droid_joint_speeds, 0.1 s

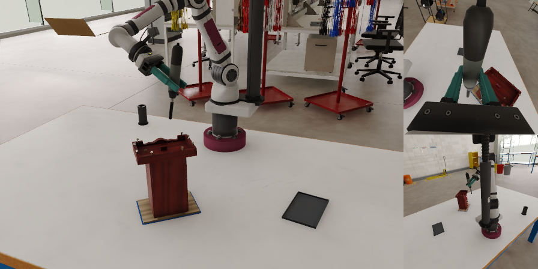R joints 35 19 97 6 121 7, 339 -21 334, 8 84 -54, 100 -6 4, 32. Camera 1274 463 649, -83 -37 -41, -40 92 -2

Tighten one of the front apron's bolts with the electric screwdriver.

[-0.24, -0.13, 0.19, 0.97, -0.66, 0.74, 1.00]
